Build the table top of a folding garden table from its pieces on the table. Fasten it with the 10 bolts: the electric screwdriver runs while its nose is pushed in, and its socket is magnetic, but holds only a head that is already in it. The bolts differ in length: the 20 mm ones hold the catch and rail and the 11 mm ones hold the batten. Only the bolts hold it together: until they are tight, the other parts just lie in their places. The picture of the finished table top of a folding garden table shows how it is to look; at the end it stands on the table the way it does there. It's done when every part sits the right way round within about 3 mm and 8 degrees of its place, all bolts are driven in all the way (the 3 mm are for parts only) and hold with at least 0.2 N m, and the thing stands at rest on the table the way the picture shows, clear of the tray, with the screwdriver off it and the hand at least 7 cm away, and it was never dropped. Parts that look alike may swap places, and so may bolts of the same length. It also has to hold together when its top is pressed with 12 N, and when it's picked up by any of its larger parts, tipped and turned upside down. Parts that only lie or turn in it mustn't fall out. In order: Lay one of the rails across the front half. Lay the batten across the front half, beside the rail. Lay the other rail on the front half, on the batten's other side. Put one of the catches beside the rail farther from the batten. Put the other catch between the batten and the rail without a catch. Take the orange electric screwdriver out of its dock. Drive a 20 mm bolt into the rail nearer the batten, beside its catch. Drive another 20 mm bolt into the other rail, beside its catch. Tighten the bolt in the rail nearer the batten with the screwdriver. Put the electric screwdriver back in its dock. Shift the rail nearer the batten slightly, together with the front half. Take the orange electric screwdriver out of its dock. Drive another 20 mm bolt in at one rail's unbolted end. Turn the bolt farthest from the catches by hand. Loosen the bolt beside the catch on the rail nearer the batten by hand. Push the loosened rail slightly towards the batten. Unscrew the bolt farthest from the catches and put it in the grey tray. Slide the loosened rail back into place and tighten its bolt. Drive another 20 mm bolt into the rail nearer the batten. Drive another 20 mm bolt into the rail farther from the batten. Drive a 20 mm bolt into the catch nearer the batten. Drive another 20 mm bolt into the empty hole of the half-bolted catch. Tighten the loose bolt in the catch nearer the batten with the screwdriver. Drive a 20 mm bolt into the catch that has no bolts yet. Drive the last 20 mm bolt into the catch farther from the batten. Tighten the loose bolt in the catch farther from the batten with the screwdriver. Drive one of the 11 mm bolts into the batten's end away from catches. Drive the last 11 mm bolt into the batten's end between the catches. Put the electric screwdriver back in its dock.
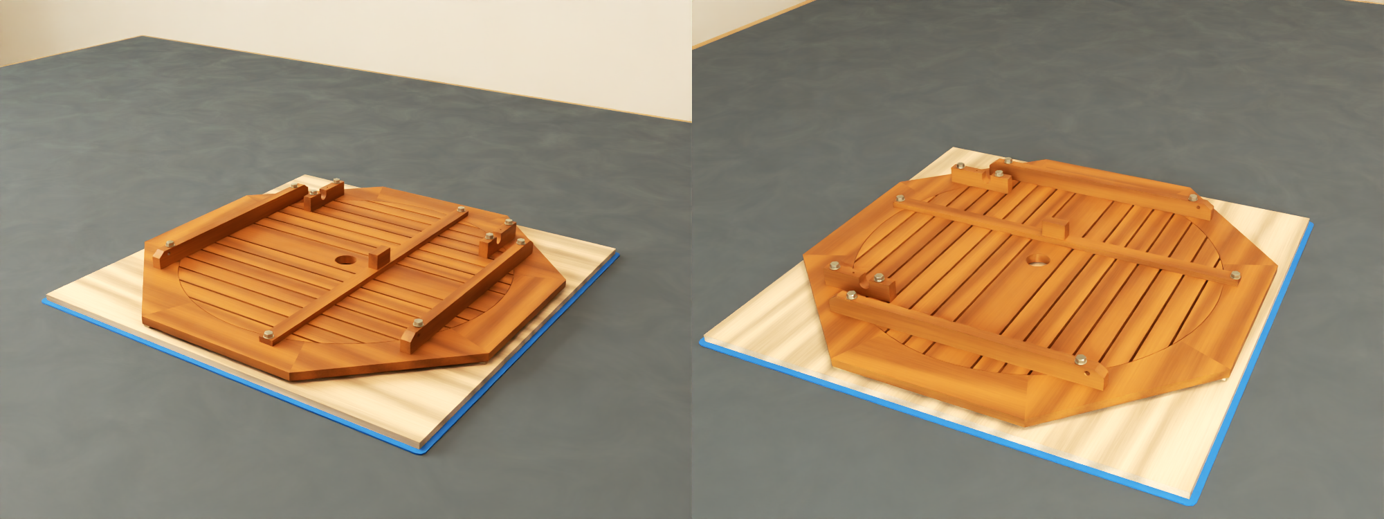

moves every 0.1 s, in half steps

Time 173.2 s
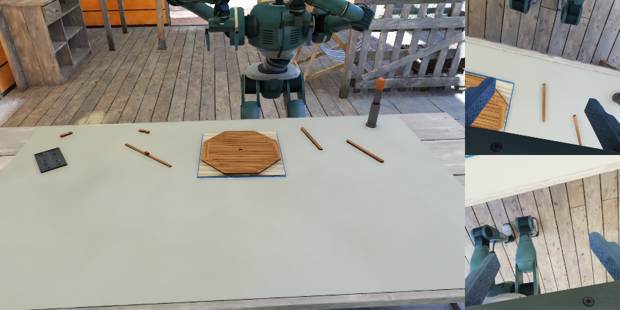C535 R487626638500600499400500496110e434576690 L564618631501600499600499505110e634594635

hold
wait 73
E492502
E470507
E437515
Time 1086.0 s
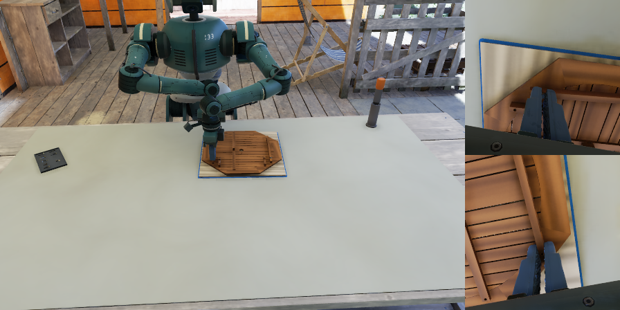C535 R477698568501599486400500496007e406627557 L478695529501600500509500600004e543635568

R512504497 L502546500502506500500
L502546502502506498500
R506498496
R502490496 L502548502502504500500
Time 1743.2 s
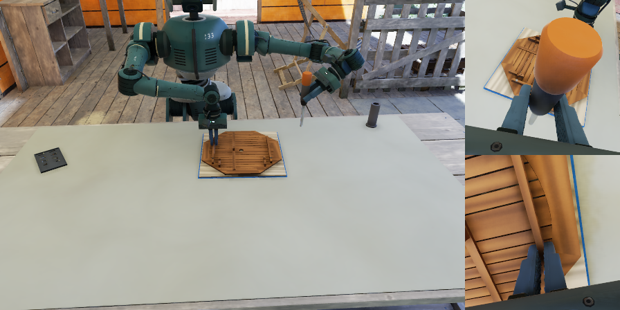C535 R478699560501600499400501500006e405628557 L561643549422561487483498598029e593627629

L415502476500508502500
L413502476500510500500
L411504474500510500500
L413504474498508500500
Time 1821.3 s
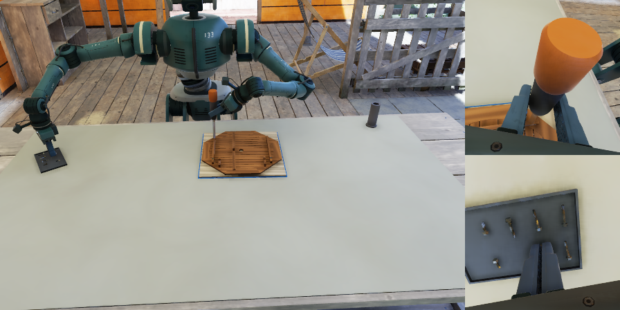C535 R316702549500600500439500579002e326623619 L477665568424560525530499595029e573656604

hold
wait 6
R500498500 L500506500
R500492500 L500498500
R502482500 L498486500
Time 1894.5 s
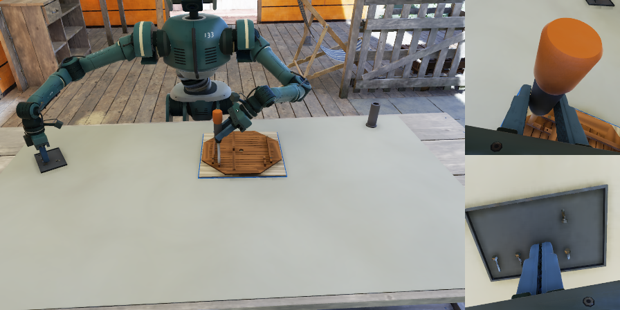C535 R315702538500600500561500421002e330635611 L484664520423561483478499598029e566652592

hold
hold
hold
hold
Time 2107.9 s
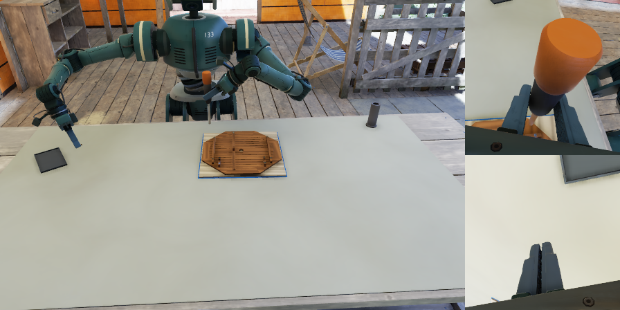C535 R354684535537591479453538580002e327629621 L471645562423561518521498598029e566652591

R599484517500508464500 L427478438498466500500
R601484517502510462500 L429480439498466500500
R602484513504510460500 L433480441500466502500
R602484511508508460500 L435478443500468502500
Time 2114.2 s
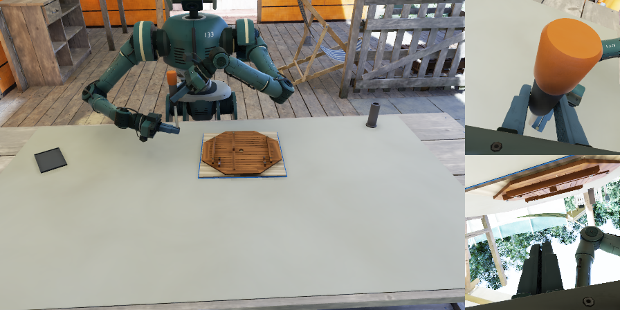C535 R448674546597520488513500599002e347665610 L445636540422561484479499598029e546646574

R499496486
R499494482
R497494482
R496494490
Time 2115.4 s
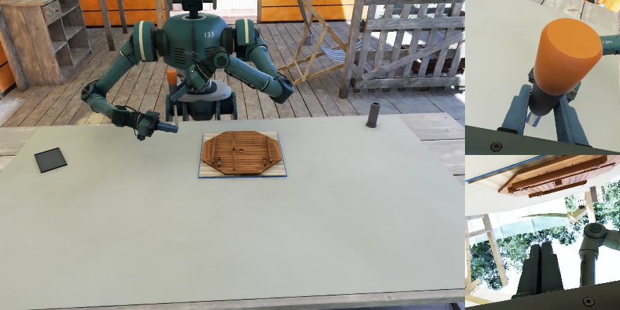C535 R447670542597520488513499599002e347663607 L445635540422560484479499598029e546645574

R502490500
hold
R500492502
R500492502
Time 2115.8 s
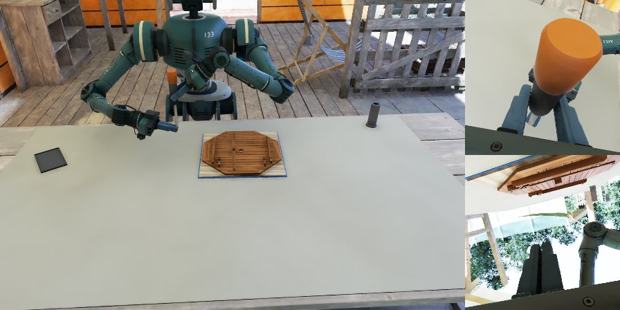C535 R447669542597520487513499599002e347663607 L445635540422560484479499598029e546645574

hold
R502494500498500496500
R502494500498500494500
R502496500498500492500
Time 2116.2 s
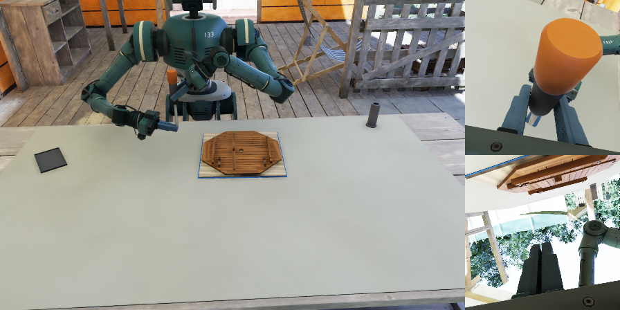C535 R447669542597518487513500599002e347664607 L445635540422561484479499598029e546645574

R500496500498500490500
R500496500498500490500
R502496500498500490500
R502496500499500488500
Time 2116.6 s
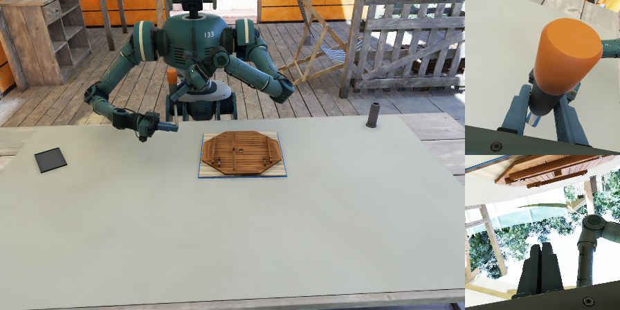C535 R448669542598511487513500599002e349666609 L445635540422561484479499598029e546645574

R502496502498500490500
R502498502498500490500
R502498500498500490500
R502496500498500490500
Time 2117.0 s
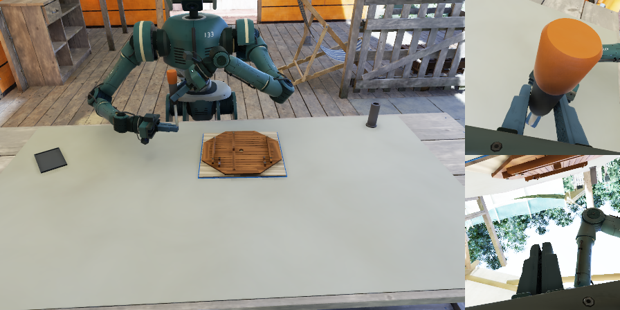C535 R448669541599505486514500599002e351669611 L445635540422561484479499598029e546645574

R500496500498500490500
hold
hold
R502500500
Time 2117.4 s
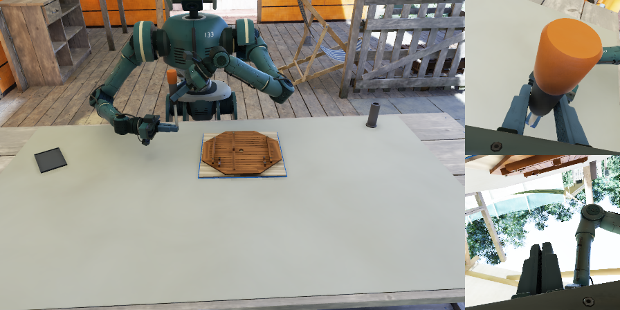C535 R448669541599502486514500599002e353671612 L445635540422561484479499598029e546645574

R502504502
R500506502
R500506500
hold
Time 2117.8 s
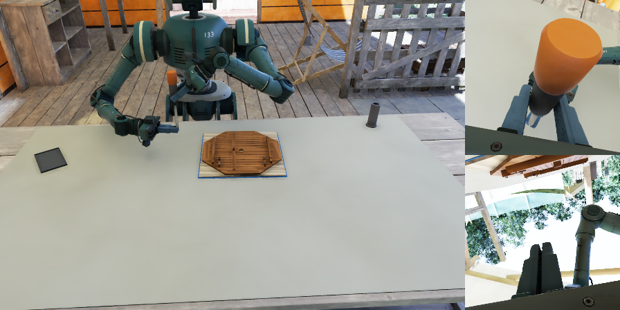C535 R448670541599501486514500599002e353672612 L445636540422561484479499598029e546645574

hold
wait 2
Re516518511
hold
hold
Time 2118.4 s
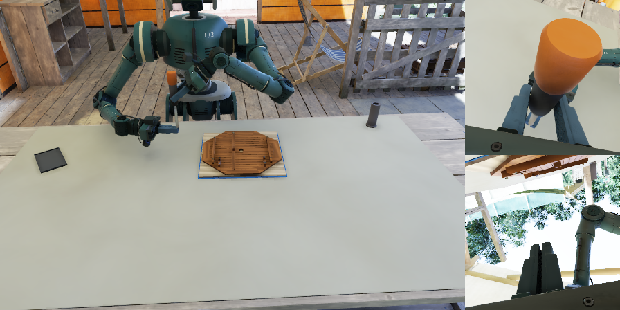C535 R448670542599501486514500599002e355674613 L445636540422561484479499598029e546646574

hold
hold
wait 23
R500502500500500500514
R500502500500500500510
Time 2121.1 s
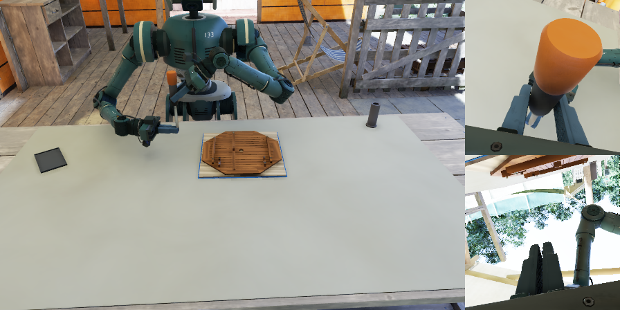C535 R448670542599501486514500599008e355674613 L445636540422561484479499598029e546646574

hold
hold
R498500502
R492500502
R482500503
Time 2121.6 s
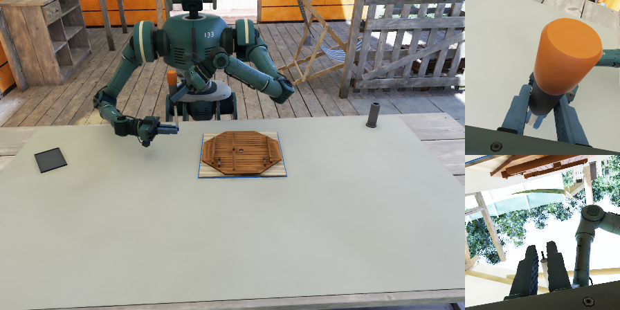C535 R447670542599501486514500599012e355674614 L445636540422561484479499598029e546646574

R464502506502500506500
R446502507503500516500
R432506507503500530500
R420512506504500542500 L502500500
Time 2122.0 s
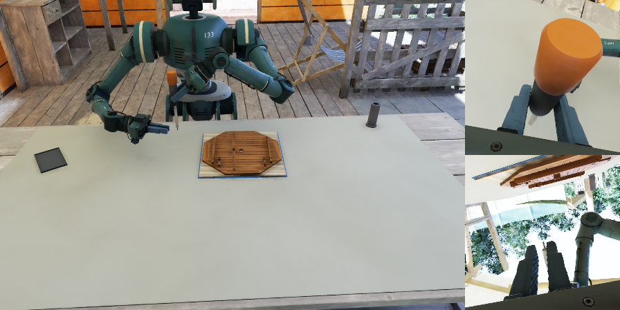C535 R436671543598514486514500599012e346666616 L445636540422561484479499598029e546646574

R414512506508500550500 L512502495
R410512504507500554500 L525506487
R406512502507500556500 L545512476
R402510501509500559500 L564516467
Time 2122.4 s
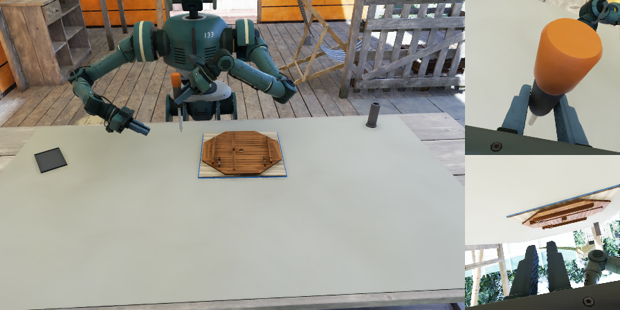C535 R416674544585551487514501599012e333646616 L450638537422561484479499598029e550646576

R402508501509500559500 L576516462
R402506501507500556500 L580516460
R402506503507498556500 L580518460500498498500
R402504503507498556500 L582518458
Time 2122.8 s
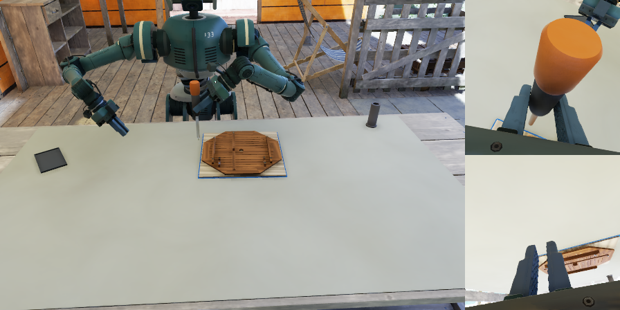C535 R394676544555583492514501599012e329634615 L467642528423561484479499598029e559647582

R402504503507500554500 L584518456
R402504505507500554500 L584520456
R406502504508500552500 L580524458
R416500502508500548500 L574530461500500500500
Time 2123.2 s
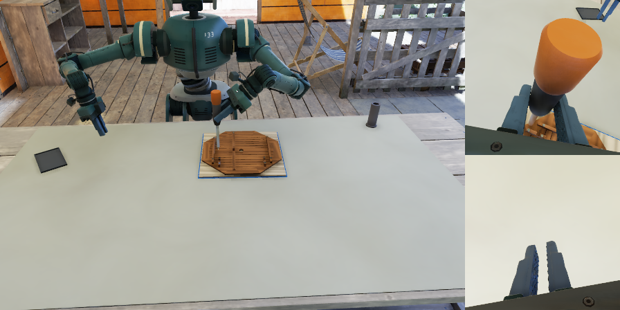C535 R372676545518598496514501599012e329631613 L486647518423561483478499598029e564647586

R440502501506498536500 L562540465
R464502500503498522500 L549546470
R484502501502500510500 L533546480
L518540491
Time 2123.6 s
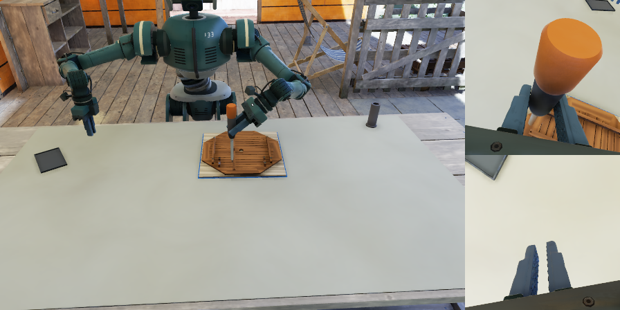C535 R363676545499600499514501599012e329631611 L497656512423561484479499598029e565649589

L506528496
L502516498
hold
hold
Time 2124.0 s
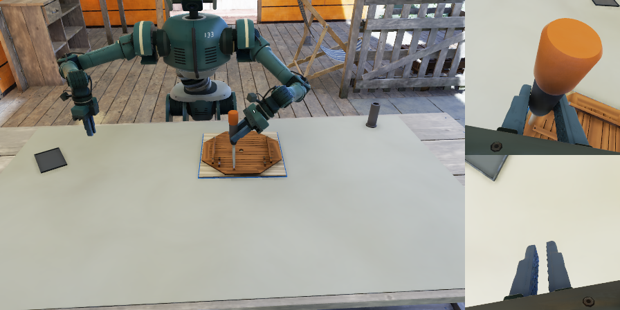C535 R363676545499600499514501599012e329631611 L498661511423561483478499598029e565650589

hold
hold
hold
hold
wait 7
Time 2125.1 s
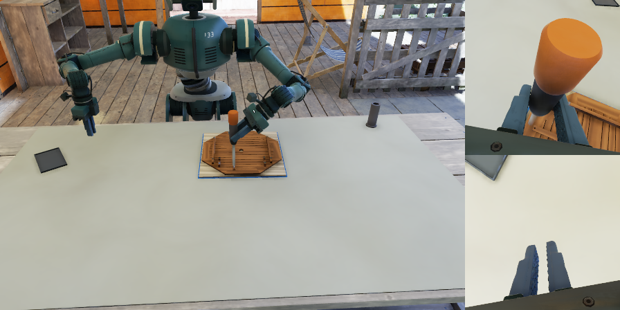C535 R363676545499600499514501599012e329631611 L497661511423561483478499598029e565650589

hold
hold
hold
hold
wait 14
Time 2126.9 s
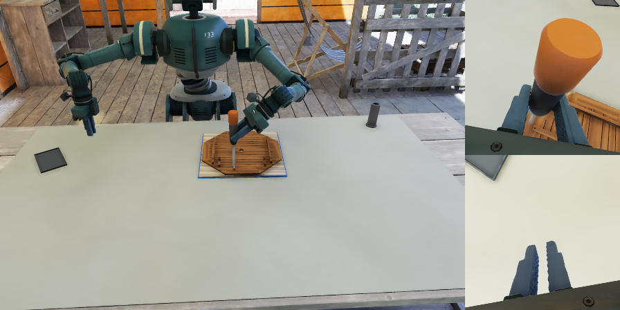C535 R363676545499600499514501599012e329631611 L497661511423561483478499598029e565650589

hold
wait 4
L500500502
L502502506
L502504510
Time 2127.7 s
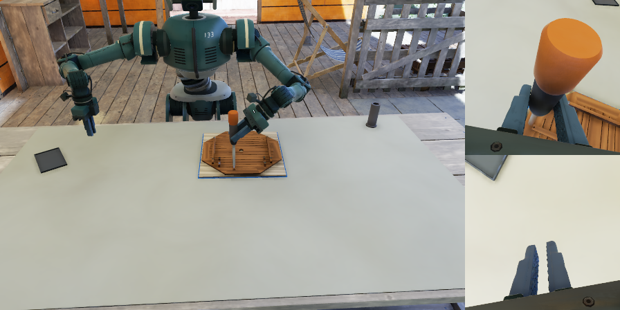C535 R363676545499600499514501599012e329631611 L498661512423561483478499598029e565650590

L500504510
L500502510
L500502508
L502504506
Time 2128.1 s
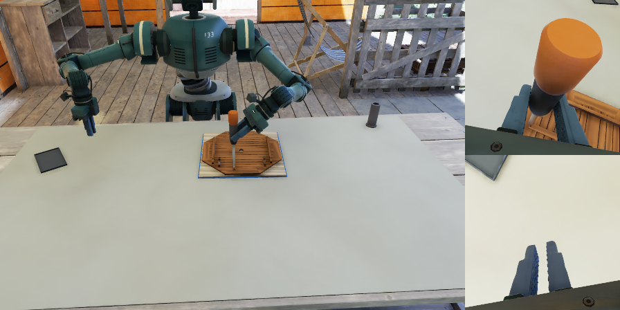C535 R363676546499600499514501599012e329631611 L497662514423561483478499598029e567651592

L502504504
L500502502
hold
hold
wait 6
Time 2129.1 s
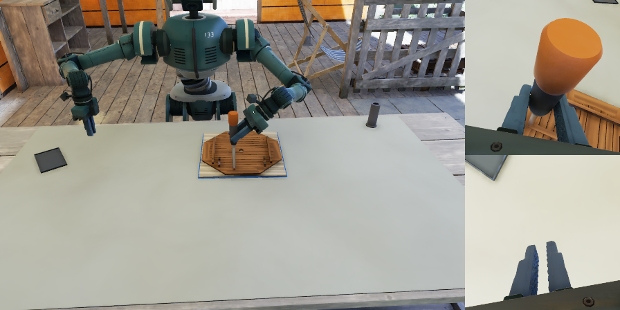C535 R363676545499600499514501599012e329631611 L498663514423561483478499598029e567651592

hold
hold
hold
hold
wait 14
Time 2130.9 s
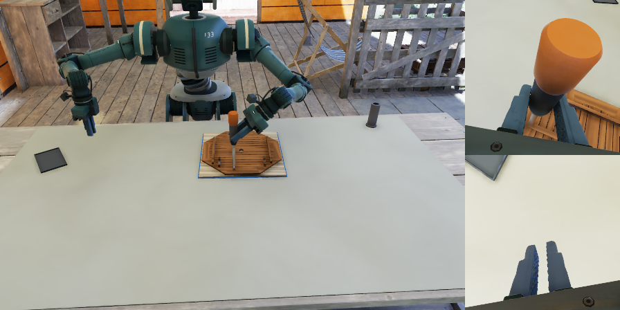C535 R363676545499600499514501599012e329631611 L498663514423561483478499598029e567651592

hold
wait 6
L500500500
L500502500
L500504500
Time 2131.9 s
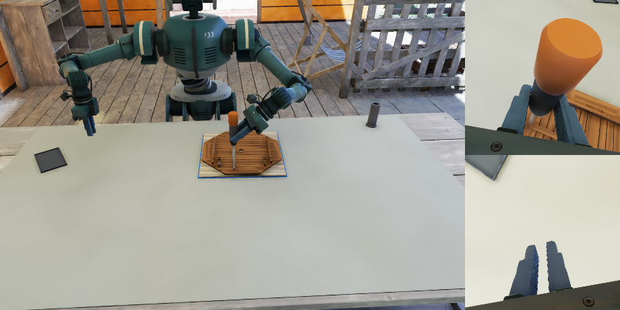C535 R363676545499600499514501599012e329631611 L497663514423561483478499598029e567652592

L500506502
L500506502
L502506500
L502508500
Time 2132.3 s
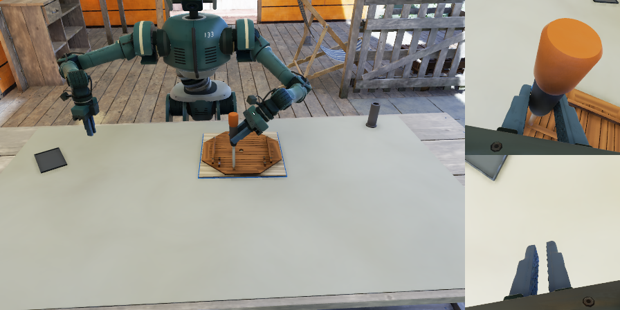C535 R363676546499600499514501599012e329631611 L498665515423561483478499598029e567652593

L500500500500500500500
hold
L500492500
hold
hold
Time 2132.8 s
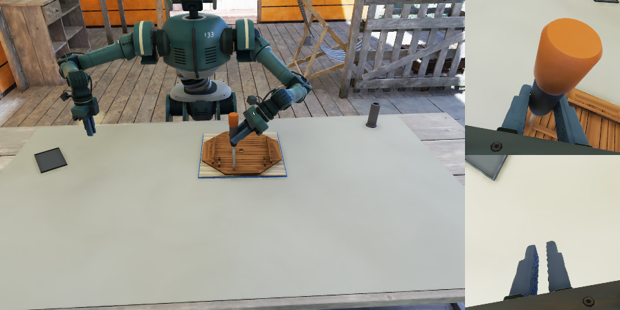C535 R363676545499600499514501599012e329631611 L498664514423561483478499598029e567652593

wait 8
L500496500
L500494500
L500492502
hold
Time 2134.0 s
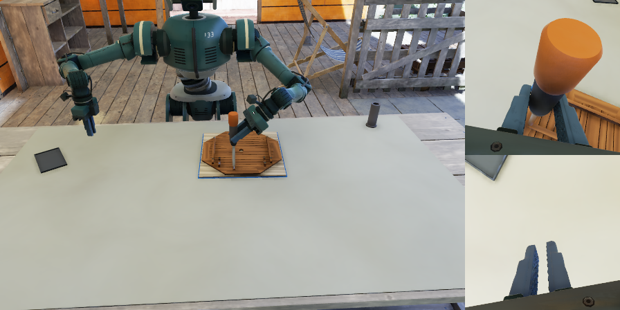C535 R363676545499600499514501599012e329631611 L497663515423561483478499598029e567652592

L500496500
hold
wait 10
L500502500
L500506500
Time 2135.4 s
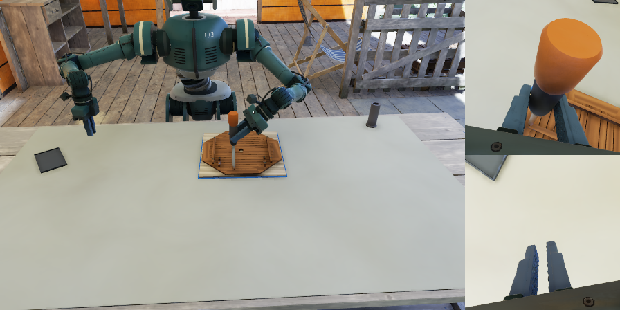C535 R363676545499600499514501599012e329631611 L497663514423561483478499598029e567652592

L500508502
L500508502
L500510500
L500498500500500500500
